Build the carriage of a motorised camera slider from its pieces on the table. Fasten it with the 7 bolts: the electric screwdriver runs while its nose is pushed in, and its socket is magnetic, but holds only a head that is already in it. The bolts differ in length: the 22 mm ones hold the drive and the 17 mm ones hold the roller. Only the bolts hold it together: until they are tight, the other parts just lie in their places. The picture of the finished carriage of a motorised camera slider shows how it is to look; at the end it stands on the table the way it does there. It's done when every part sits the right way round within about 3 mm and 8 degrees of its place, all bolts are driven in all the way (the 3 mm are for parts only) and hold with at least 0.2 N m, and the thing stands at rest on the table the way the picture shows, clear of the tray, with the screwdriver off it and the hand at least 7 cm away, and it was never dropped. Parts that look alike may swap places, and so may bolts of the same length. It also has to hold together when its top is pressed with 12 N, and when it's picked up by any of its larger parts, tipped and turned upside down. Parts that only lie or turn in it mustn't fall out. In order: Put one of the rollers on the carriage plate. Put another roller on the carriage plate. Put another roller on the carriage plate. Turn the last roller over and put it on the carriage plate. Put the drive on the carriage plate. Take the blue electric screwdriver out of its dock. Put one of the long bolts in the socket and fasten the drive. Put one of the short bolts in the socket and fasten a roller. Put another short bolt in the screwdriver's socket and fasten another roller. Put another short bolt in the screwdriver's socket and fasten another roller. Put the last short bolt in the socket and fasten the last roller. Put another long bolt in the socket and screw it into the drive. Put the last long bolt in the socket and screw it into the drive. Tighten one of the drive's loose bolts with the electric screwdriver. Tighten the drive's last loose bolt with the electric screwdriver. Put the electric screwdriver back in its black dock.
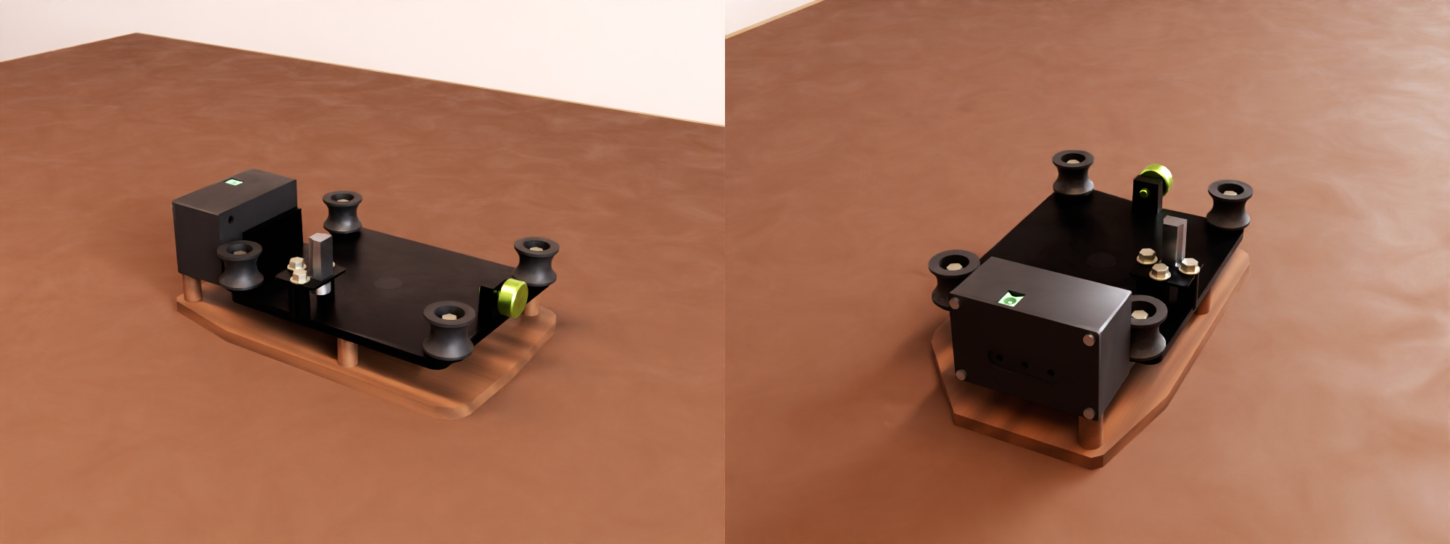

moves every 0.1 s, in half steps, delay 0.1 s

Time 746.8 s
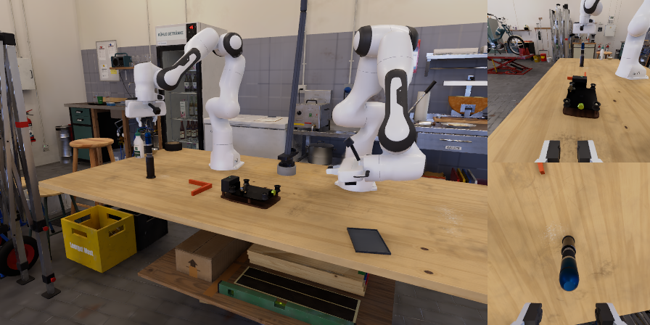C514 R385546629501600499432499427052e480448684 L575569512409515538539500592016e631458553

hold
hold
hold
hold
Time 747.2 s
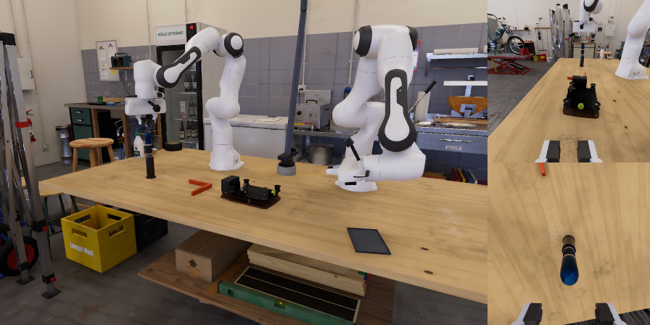C514 R385544628501600499432500427052e481448685 L575569512409515538539500592016e631458553

hold
hold
hold
hold
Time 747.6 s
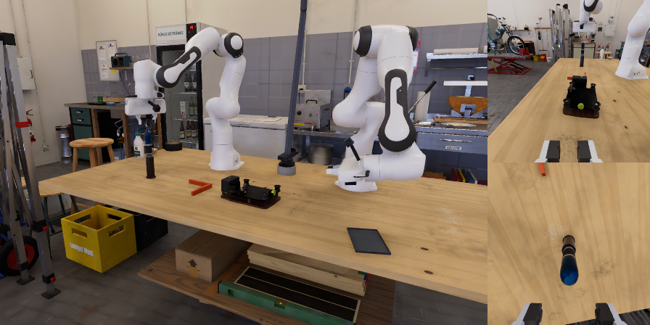C514 R385544628501600499432500427052e481448685 L575569512409515538539500592016e631458553

hold
hold
hold
hold
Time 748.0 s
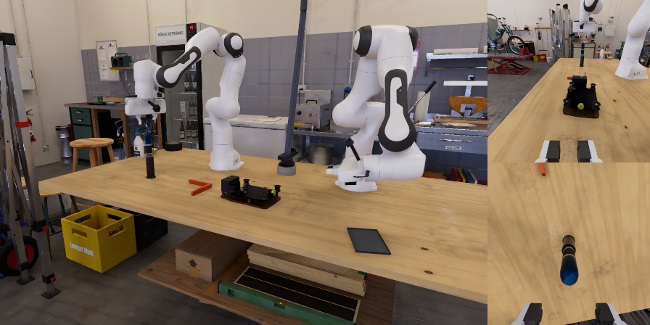C514 R385544628501600499432500427052e481448685 L575569512409515538539500592016e631458553

done
